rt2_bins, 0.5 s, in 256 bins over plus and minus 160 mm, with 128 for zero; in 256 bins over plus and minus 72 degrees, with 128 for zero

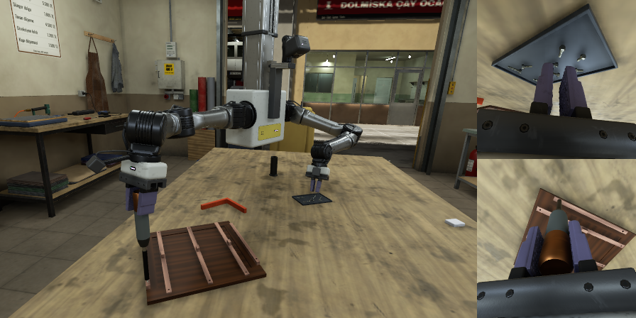R 327 -884 977, 2 -19 -98, -100 -9 0, 30. L 383 -63 803, 8 -37 -93, 98 19 1, 12. Base. Camera 848 -1181 1235, -61 75 -25, 77 64 2

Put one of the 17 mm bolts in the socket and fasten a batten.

0 129 129 128 128 128 128 255 128 128 128 128 128 128 222 128 128 128
